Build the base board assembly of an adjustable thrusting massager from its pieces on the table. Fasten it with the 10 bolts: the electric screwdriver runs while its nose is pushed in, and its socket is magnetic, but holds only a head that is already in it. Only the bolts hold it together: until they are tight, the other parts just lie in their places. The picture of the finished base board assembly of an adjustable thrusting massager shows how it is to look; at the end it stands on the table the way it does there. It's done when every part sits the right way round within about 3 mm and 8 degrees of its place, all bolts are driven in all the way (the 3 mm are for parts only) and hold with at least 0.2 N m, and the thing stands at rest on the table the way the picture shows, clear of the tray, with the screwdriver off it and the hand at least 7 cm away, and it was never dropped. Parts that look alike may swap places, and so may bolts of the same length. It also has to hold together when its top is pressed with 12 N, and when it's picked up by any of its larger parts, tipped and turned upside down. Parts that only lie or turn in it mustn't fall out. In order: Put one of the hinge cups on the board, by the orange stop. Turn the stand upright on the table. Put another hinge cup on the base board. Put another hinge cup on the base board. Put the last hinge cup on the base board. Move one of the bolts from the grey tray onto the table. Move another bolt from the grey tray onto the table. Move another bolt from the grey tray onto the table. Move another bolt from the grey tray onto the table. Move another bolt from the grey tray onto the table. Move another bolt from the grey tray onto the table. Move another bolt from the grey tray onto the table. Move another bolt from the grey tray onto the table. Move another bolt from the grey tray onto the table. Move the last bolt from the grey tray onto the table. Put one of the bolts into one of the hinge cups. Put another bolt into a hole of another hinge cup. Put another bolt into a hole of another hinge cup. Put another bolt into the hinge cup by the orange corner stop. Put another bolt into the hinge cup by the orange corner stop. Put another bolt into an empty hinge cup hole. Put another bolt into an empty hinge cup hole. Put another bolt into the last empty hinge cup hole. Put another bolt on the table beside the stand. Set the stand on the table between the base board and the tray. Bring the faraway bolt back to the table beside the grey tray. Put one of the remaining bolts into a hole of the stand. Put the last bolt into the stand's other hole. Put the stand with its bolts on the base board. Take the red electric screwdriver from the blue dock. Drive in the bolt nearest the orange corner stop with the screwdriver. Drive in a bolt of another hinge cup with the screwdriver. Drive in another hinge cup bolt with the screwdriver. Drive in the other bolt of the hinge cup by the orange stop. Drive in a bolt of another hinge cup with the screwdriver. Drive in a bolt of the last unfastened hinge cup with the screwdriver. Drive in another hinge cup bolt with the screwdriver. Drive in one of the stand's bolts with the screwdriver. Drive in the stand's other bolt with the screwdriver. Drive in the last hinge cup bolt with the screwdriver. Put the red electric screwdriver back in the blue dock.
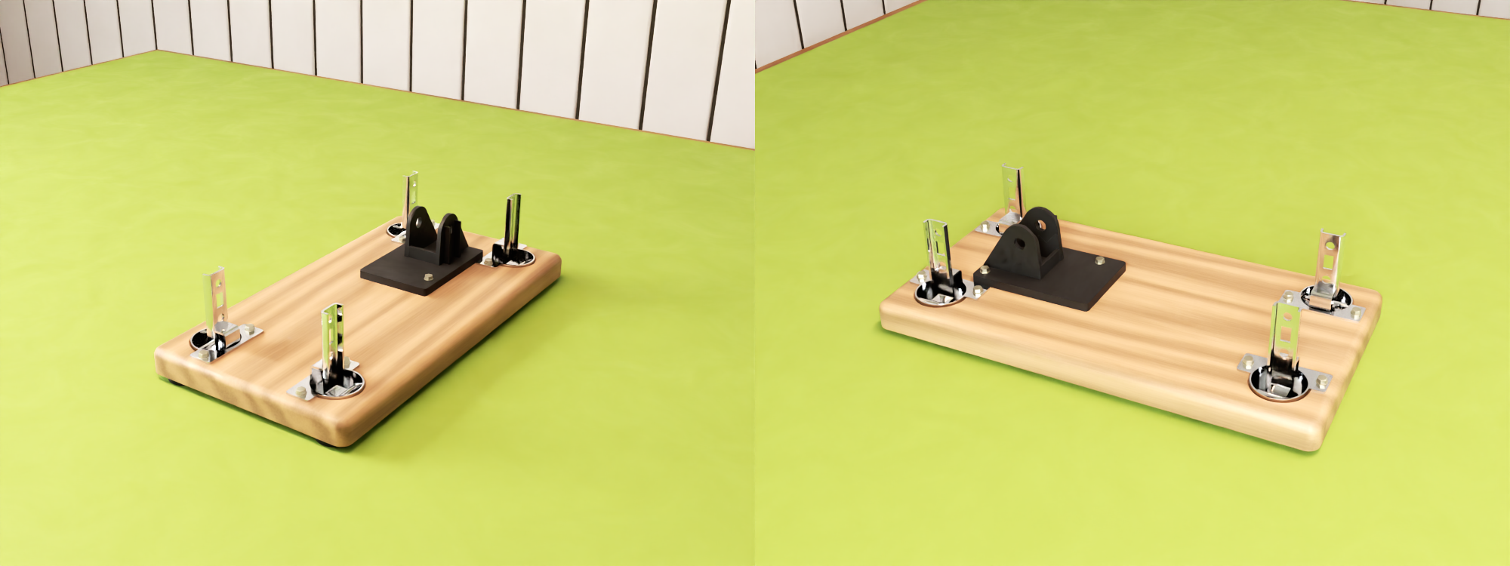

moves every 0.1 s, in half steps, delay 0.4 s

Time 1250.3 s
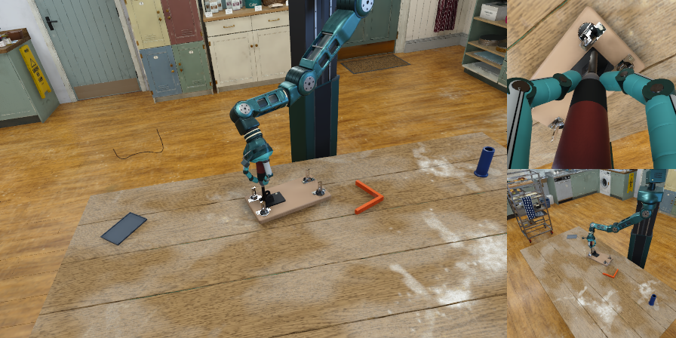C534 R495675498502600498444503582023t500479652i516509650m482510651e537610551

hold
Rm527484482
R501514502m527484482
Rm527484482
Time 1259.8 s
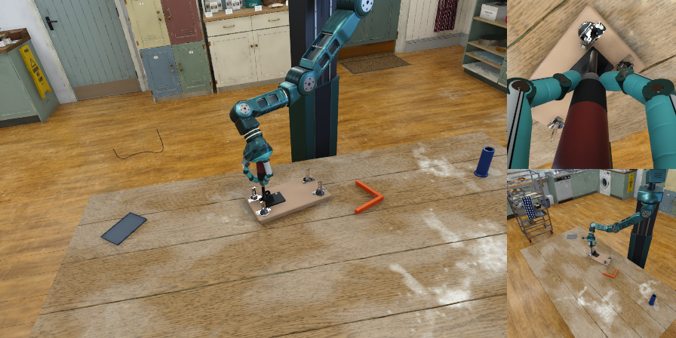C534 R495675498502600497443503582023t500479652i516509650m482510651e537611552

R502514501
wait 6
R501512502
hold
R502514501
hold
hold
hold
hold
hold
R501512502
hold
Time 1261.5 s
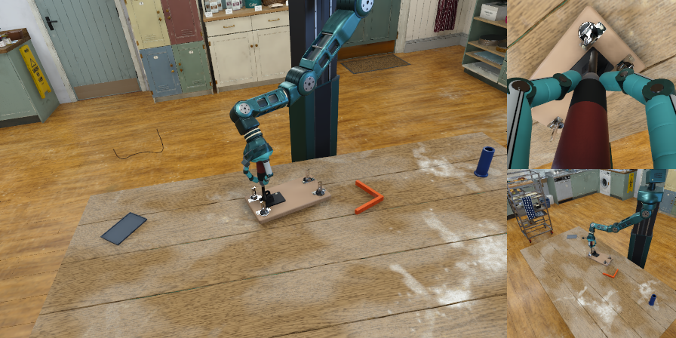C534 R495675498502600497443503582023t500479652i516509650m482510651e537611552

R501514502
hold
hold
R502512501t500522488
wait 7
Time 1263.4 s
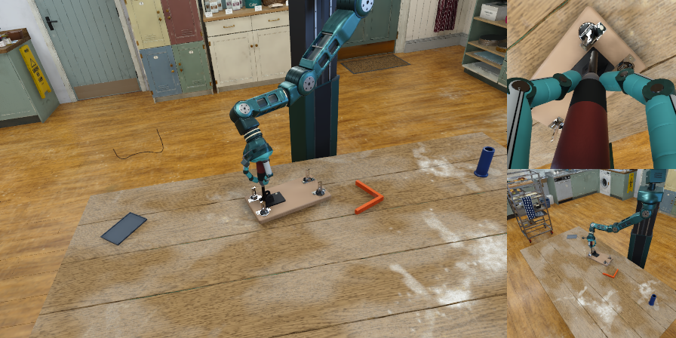C534 R495675498502600497443504582023t500479652i516509650m482510651e537610552

R502514499
R502512501
Ri476486485
R501512502
hold
R501514504
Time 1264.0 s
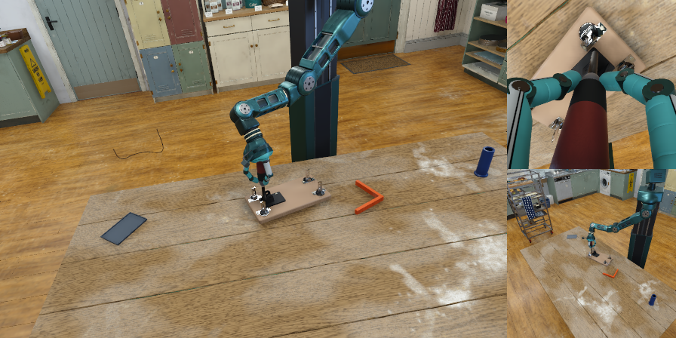C534 R495675498502600497443504582023t500479652i516509650m482510651e537610551

hold
R501512502
hold
hold
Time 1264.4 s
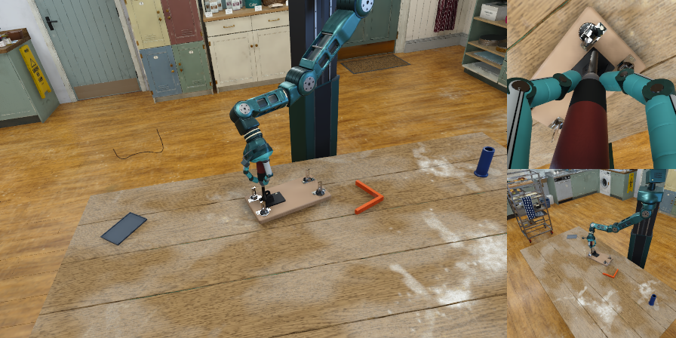C534 R495675498502600497443504582023t500479652i516509650m482510651e537611552

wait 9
R502510501
R502502501
R502488501
R503472503
R501456502
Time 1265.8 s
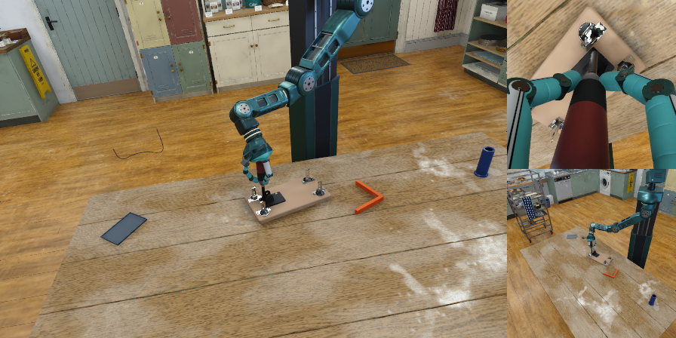C534 R495675498503600497443504582023t500479652i516509650m482510651e537610552

R499448502500500500500
R499460504
hold
R501502502502500499500
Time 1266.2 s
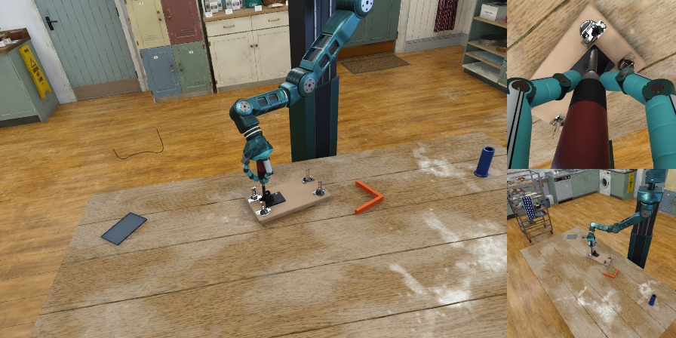C534 R495673498503600497443504582023t500479652i516509651m482510651e538612553

R501508502m527484482
R500506500
hold
hold
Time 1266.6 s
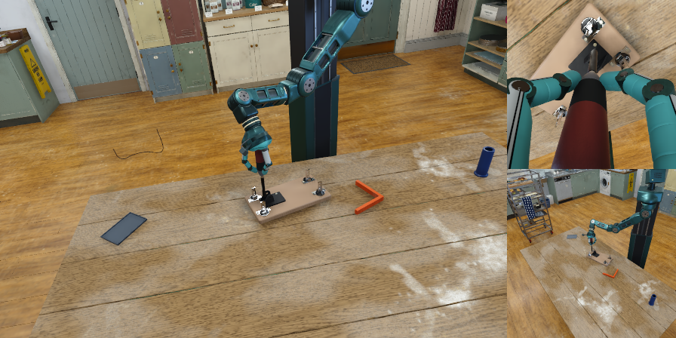C534 R495665499503600497443504582023t500479652i516509651m482510651e537612553

hold
hold
hold
hold
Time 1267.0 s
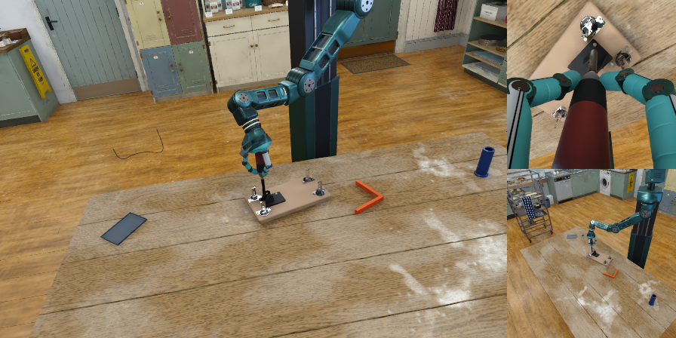C534 R495667499503600498443503582023t500479652i516509651m482510651e537612553

hold
Rm526484482
Rm526484482
Rm526484482
Rm527484482
Rm527484482
Rm526484482
Rm526484482
Rm526484482
Rm526484482
Rm526484482
Rm526484482
Rm526483482
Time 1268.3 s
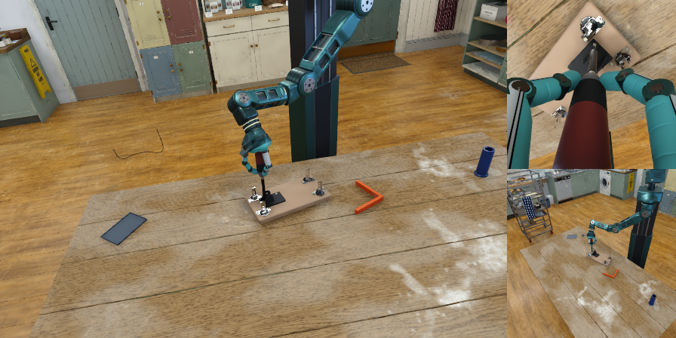C534 R495667499503600498443503582023t500479652i516509651m482510651e537612553

Rm526483482
Rm526483482
Rm526483482
Rm526483482
Rm526483482
Rm526483482
Rm526483482
Rm526483482
Rm526483482
Rm526483482
Ri475486483
R499508498
R496518495
R496524495
R498524494
R499518498
R501508502
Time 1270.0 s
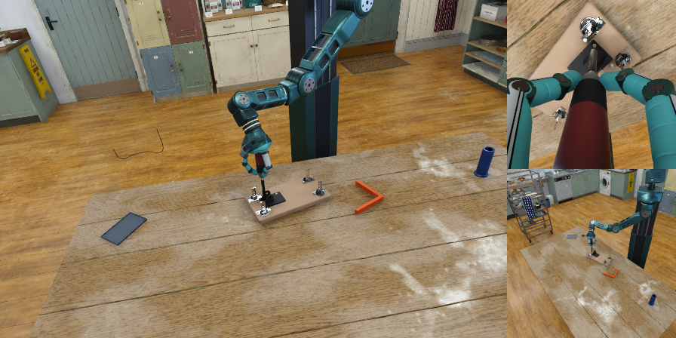C534 R495668499503600498443503582023t500479652i516509651m482510651e537611552

R501504504
R501504502
R501504502
R500502500
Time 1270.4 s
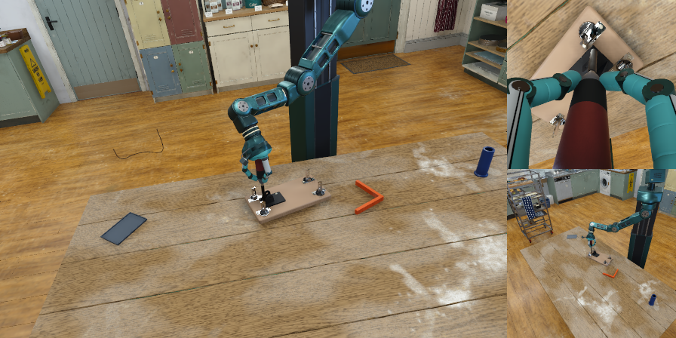C534 R494673498503600498443503582023t500479652i516509651m482510651e536610551

R502500499
hold
R504500499
hold
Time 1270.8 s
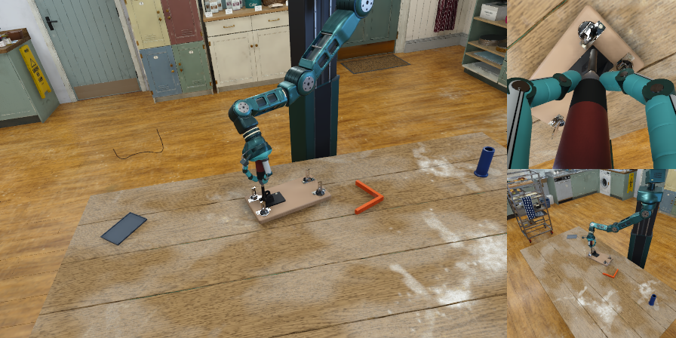C534 R494674498503600498443503582023t500479652i516509650m482510651e536610552

Ri475486484
hold
hold
hold
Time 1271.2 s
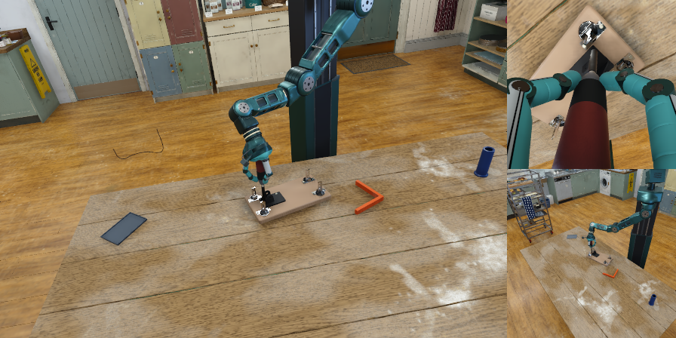C534 R495674498503600498443503582023t500479652i516509650m482510651e537610552

hold
hold
hold
hold
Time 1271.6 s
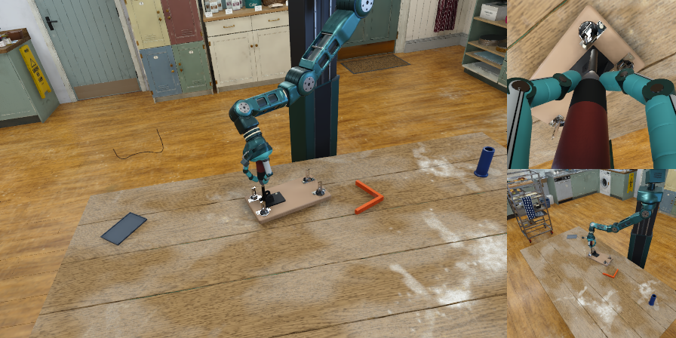C534 R495674498503600498443503582023t500479652i516509650m482510651e537610552

R502502499
R502506499
R502508499
R500510500t500521489
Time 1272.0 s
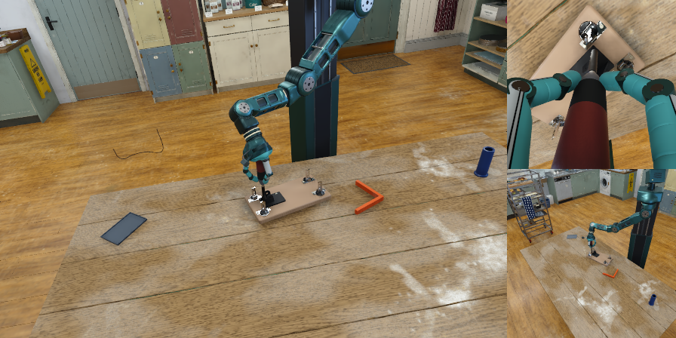C534 R495674498503600498443503582023t500479652i516509650m482510651e537610552

hold
R502508499
R502510499
hold
R502510499
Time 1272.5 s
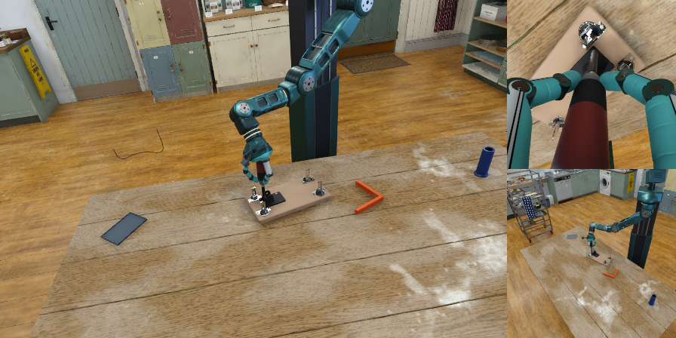C534 R495675498503600498444503582023t500479652i516509650m482510651e537610551

hold
R502510499
hold
R500512500
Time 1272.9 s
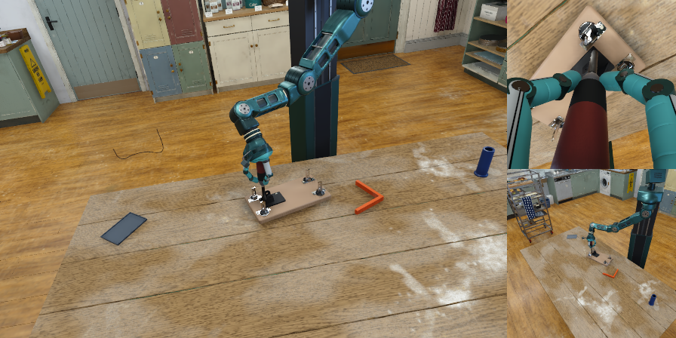C534 R495675498503600498444503582023t500479652i516509650m482510651e537610551

hold
hold
hold
hold
hold
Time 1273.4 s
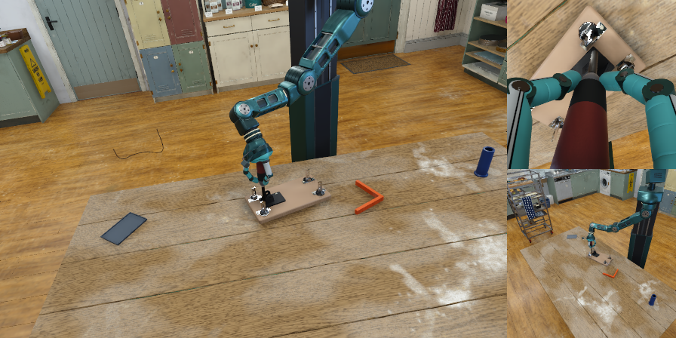C534 R495675498503600498443503582023t500479652i516509650m482510651e536610551

R502512501
hold
hold
hold
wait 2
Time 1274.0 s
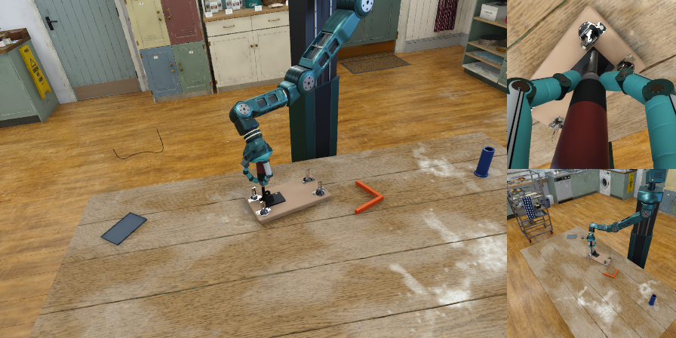C534 R495675498503600498443503582023t500479652i516509650m482510651e536610551

hold
hold
hold
hold
R502514499
hold
R502512501
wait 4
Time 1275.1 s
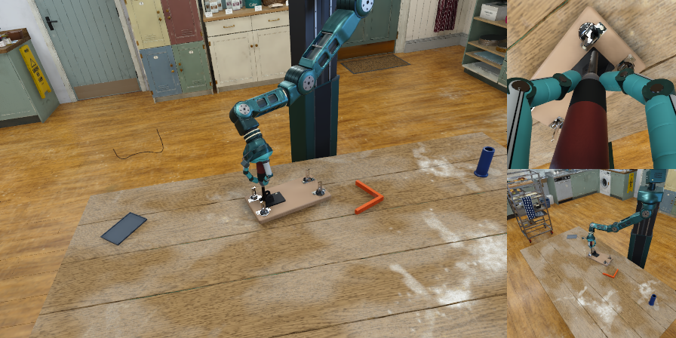C534 R495675498503600498443503582023t500479652i516509650m482510651e536609551

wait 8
R501514502
hold
R499512502
hold
R499512502t500522488
Ri476486484
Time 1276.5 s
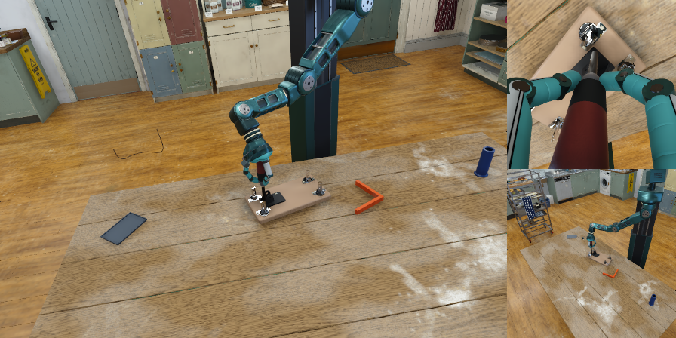C534 R495675498503600498443503582023t500479652i516509650m482510651e536610551

R499514502
R499512502500500500500
hold
R501514502
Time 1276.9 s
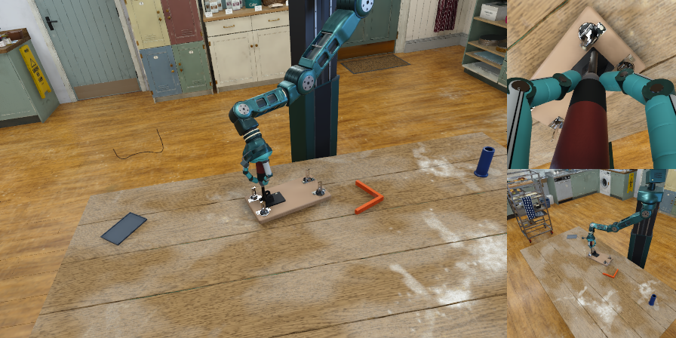C534 R495675498503600498443504582023t500479652i516509650m482510651e536609551

R502514501
hold
R504512501
hold
hold
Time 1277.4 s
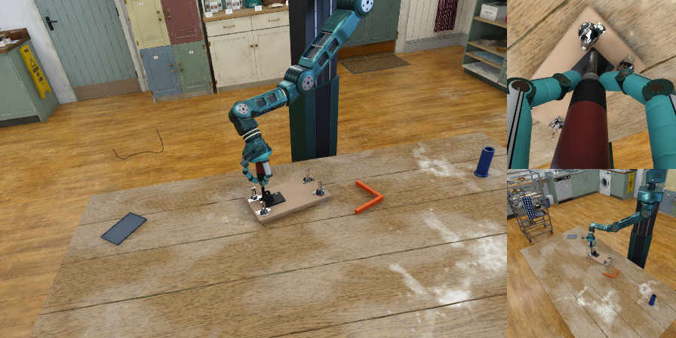C534 R494675498503600497443504582023t500479652i516509650m482510651e536609551

R502514501
hold
hold
R502512499
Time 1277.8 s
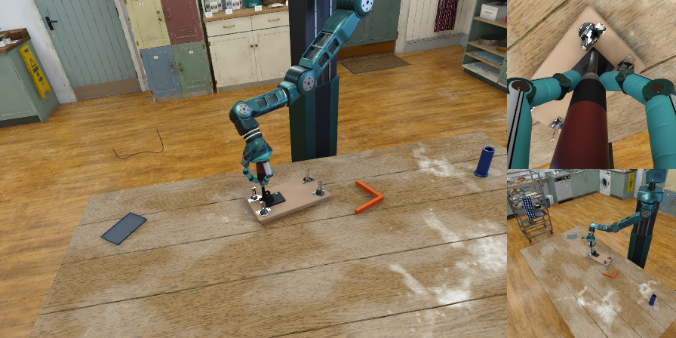C534 R495675498503600497443504582023t500479652i516509650m482510651e536610551

hold
hold
hold
hold
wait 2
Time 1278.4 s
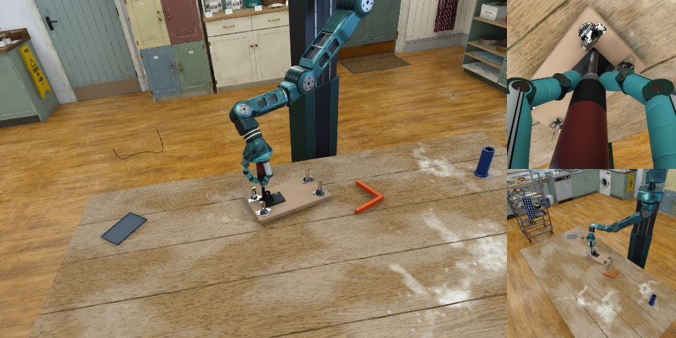C534 R495675497503600498443503582023t500479652i516509650m482510651e536610551

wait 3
R502508501
R503500503
R501482502
R501466502
R500452500
R501450502
R500466506
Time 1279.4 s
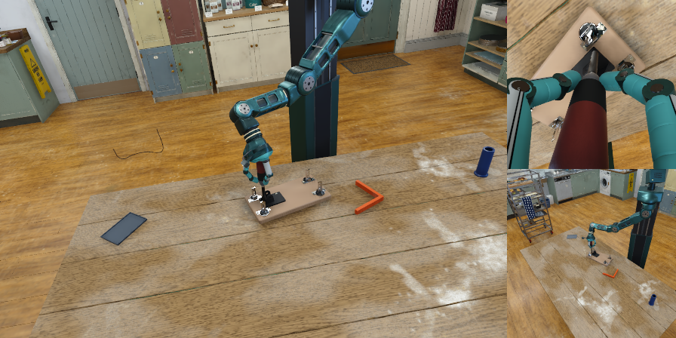C534 R495675498503600498443503582023t500479652i516509650m482510651e537610551

R498486507498500499500
R500502506
R499508504498500499500
R501506502
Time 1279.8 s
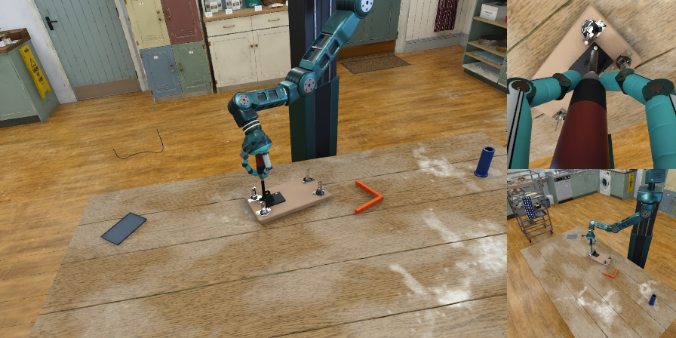C534 R495666498503600498443504582023t500479652i516509650m482510651e537611552

hold
hold
hold
Rm526484482
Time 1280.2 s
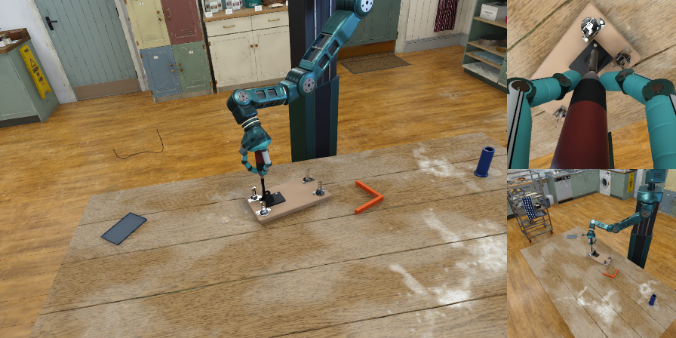C534 R495666499504600496444505582023t500479652i516509650m482510651e537612553

Rm526484482
Rm526484482
Rm526484482
Rm526484482
Rm526484482
Rm526484482
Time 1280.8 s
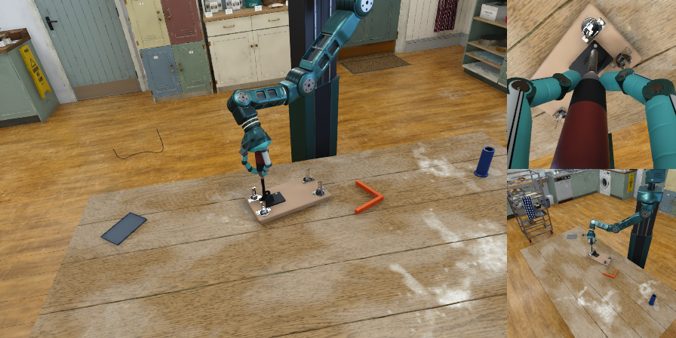C534 R495666499504600496444506582023t500479652i516509650m482510651e537612553

Rm526484482
Rm526484482
Rm526484482
Rm526484482
Rm526484482
Rm526484482
Rm526484482
Rm526484482
Rm526484482
Rm526484482
Rm526484482
Rm526484482
Rm526484482
Rm526484482
Rm526484482
Rm526483482
Rm526483482
Rm526483482
hold
R498508499
R497520497
R497526497
R497526497
R500518500
R502510501
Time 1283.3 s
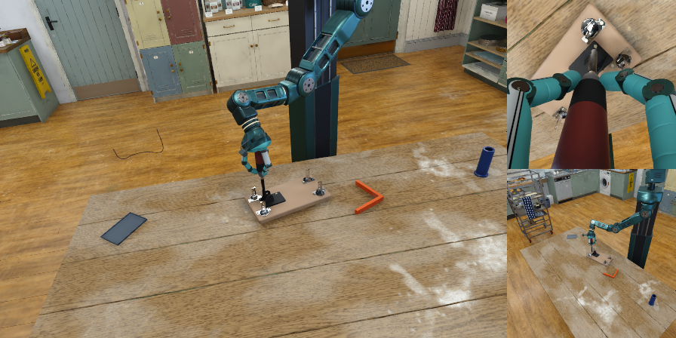C534 R495667499504600496443506582023t500479652i516509650m482510651e537612553

R503506503
hold
R501502502
R500504500
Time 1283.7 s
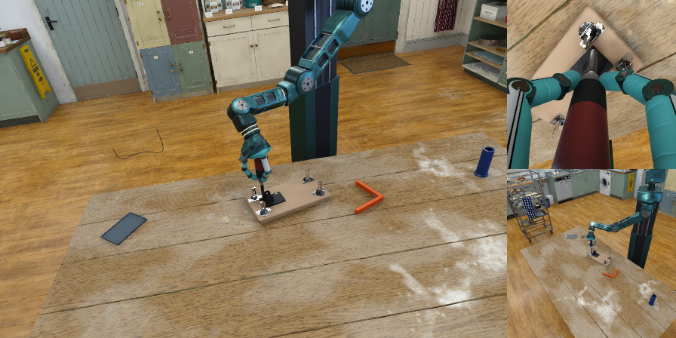C534 R494672498504600496444505582023t500479652i516509650m482510651e536610552

hold
R502498499
hold
R503500497
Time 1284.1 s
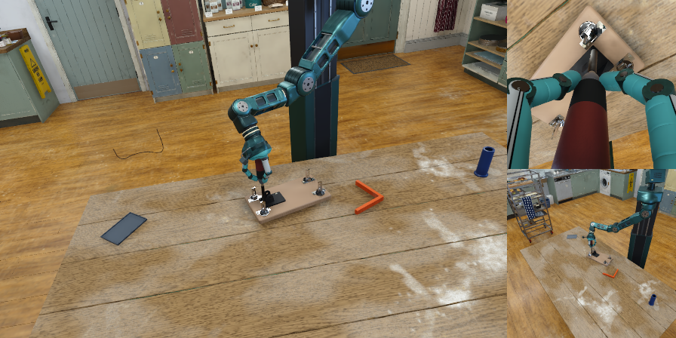C534 R494674499504600496443506582023t500479652i516509650m482510651e536611553

hold
R502500499
hold
hold
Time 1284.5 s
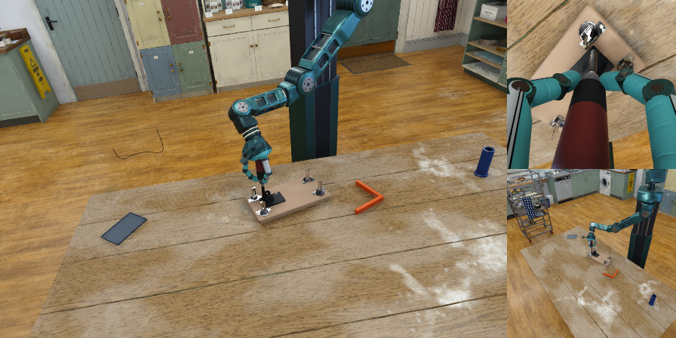C534 R494674498504600496444505582023t500479652i516509650m482510651e536611553

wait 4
R502502499
R502506499
R502510499
R502510499
R502510499
hold
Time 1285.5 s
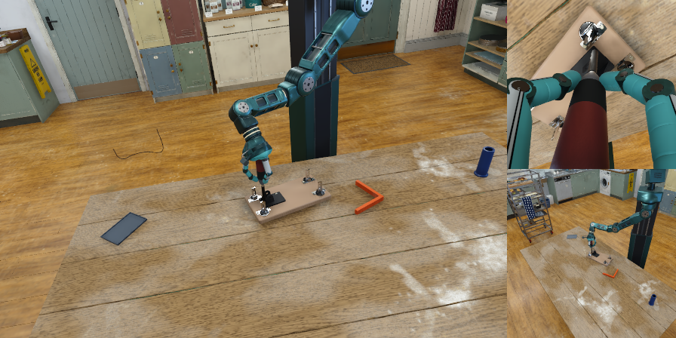C534 R495674498503600496444505582023t500479652i516509650m482510651e537611552

R502510499
R502512499
hold
hold
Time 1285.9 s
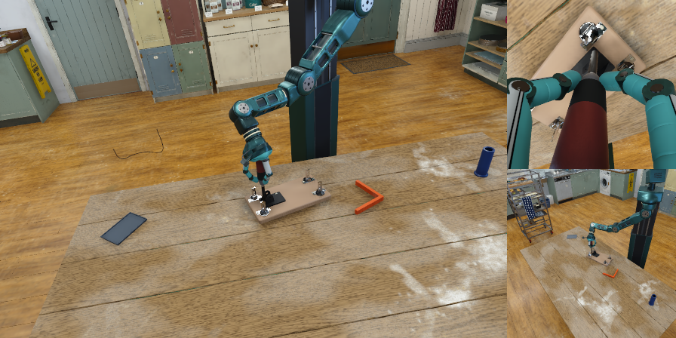C534 R495675498503600496444505582023t500479652i516509650m482510651e537611552

R502512499
hold
hold
hold
hold
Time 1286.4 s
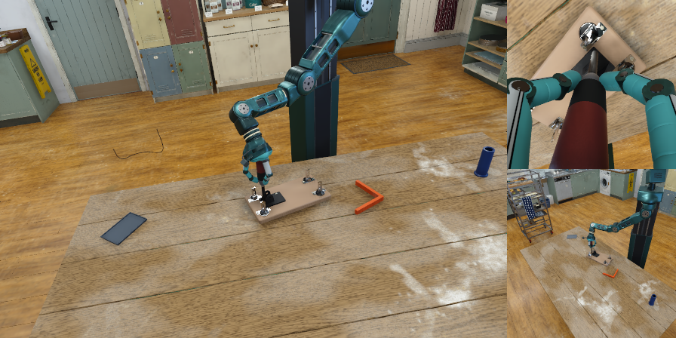C534 R495675498503600496443505582023t500479652i516509650m482510651e536610552

hold
hold
R502514501
hold
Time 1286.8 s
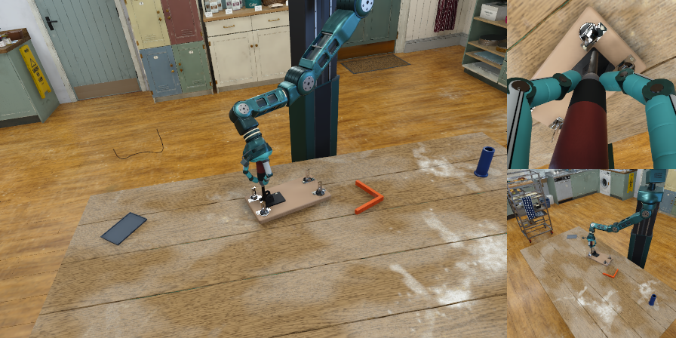C534 R495675498503600496443505582023t500479652i516509650m482510651e536610552

R501512502
hold
R500512500
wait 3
R500512500
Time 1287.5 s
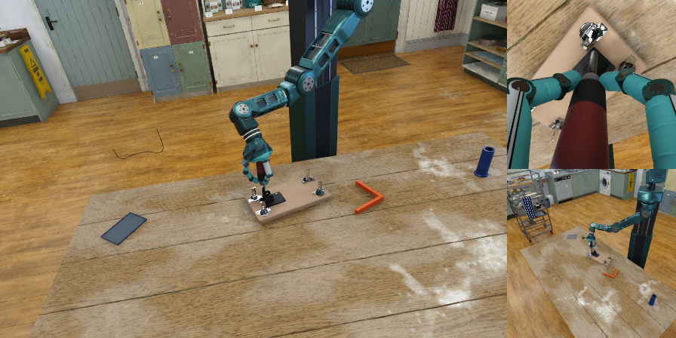C534 R495676498504600496443506582023t500479652i516509650m482510651e536610552

hold
R501512502
hold
hold
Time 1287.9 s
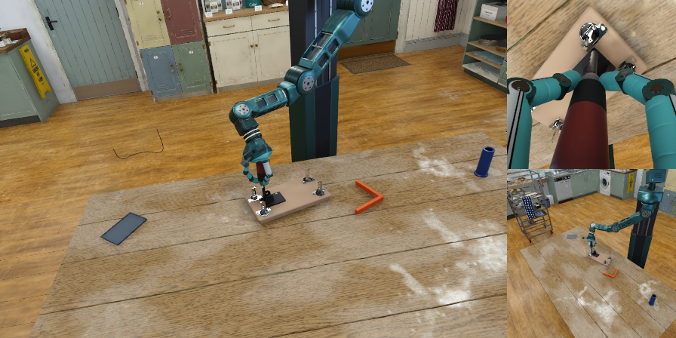C534 R495676498504600496443506582023t500479652i516509650m482510651e536610552

R502514499
hold
hold
R501512502
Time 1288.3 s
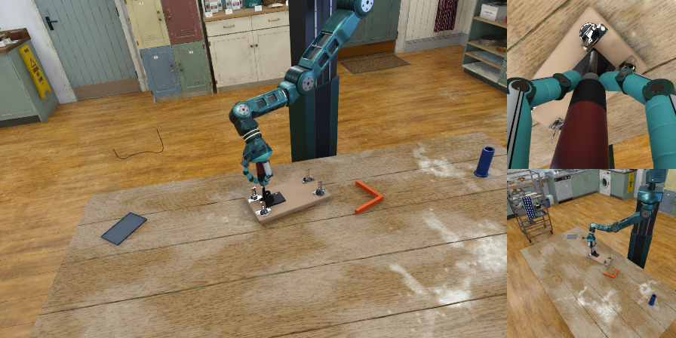C534 R495676498504600496443506582023t500479652i516509650m482510651e536610552

hold
hold
R501514502
hold
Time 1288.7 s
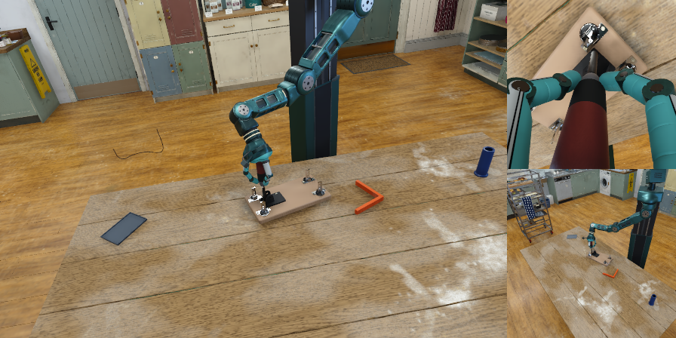C534 R495676498504600496443506582023t500479652i516509650m482510651e536610552

hold
R502512499
hold
hold
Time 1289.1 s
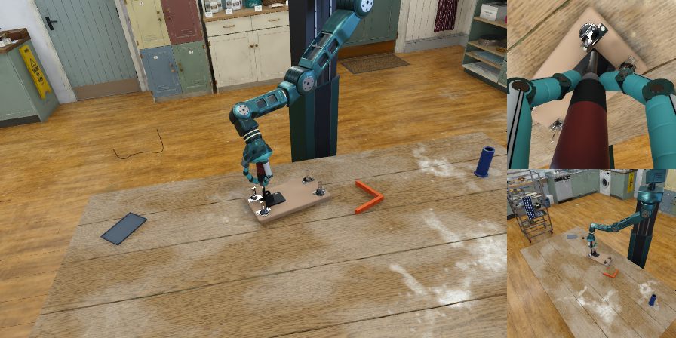C534 R495676498504600496443506582023t500479652i516509650m482510651e536610552

hold
hold
R501512502502500499500
hold
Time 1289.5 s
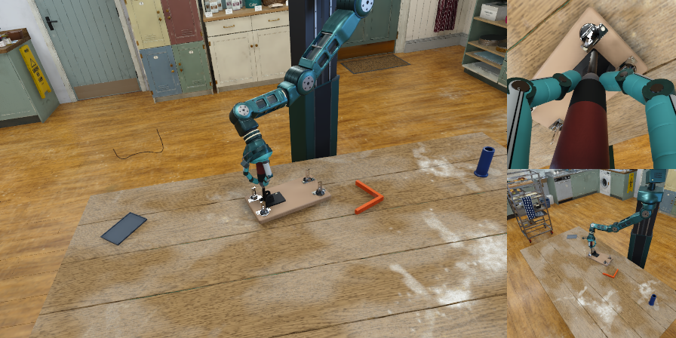C534 R495677498504600496443506582023t500479652i516509650m482510651e536610552

hold
R502512501
hold
R501512502
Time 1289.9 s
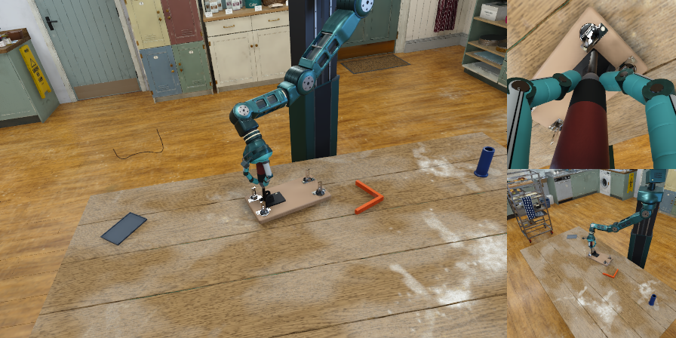C534 R495677498504600496443505582023t500479652i516509650m482510651e536610552

R501512502
hold
hold
hold
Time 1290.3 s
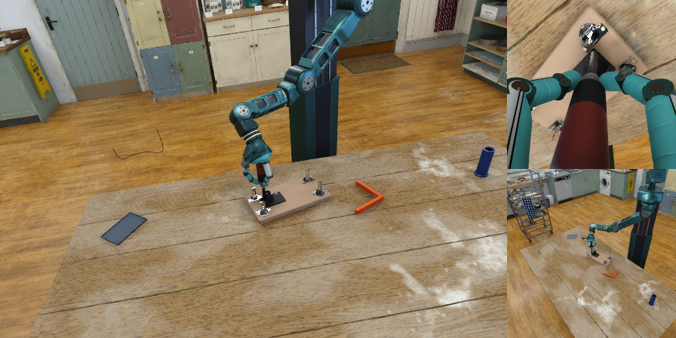C534 R495677498504600496443505582023t500479652i516509650m482510651e536610552

R502514501
hold
hold
hold
